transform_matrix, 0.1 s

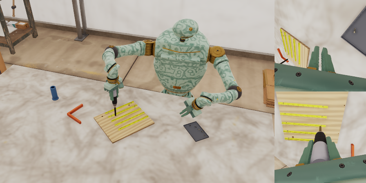R 623 -352 209, 0 1 -100, 89 -46 -1, 30. L 564 67 100, -16 -57 -81, 59 60 -53, 8. Base. Camera 1832 58 1240, -77 -17 -61, -22 98 0
right matrix: 0.457 0.889 -0.003 0.623 0.889 -0.457 0.008 -0.352 0.005 -0.007 -1.000 0.209; gripper: 0.030
left matrix: -0.789 0.595 -0.156 0.564 0.565 0.601 -0.565 0.067 -0.243 -0.534 -0.810 0.100; gripper: 0.008
base: 0.000 0.000 0.000

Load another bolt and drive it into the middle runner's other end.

right matrix: 0.458 0.889 -0.002 0.625 0.889 -0.458 0.004 -0.357 0.003 -0.004 -1.000 0.196; gripper: 0.021
left matrix: -0.487 0.860 -0.150 0.568 0.798 0.369 -0.477 0.099 -0.355 -0.352 -0.866 0.091; gripper: 0.009
